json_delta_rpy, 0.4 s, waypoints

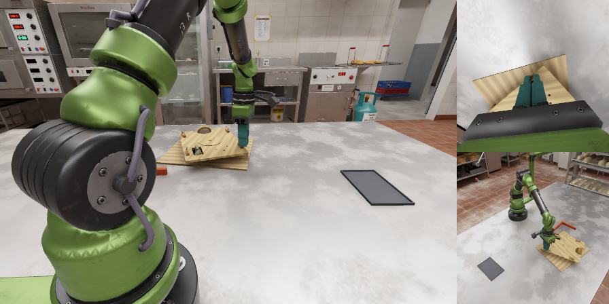R 444 -186 59, 0 0 -100, -95 31 0, 6. Camera -174 -122 314, 90 -2 -43, -3 -100 -1

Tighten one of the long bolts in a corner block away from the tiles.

{"arm": {"position": {"x": -3.1, "y": 1.9, "z": 0.0}, "rotation": {"roll": -0.2, "pitch": 0.0, "yaw": -38.4}}}
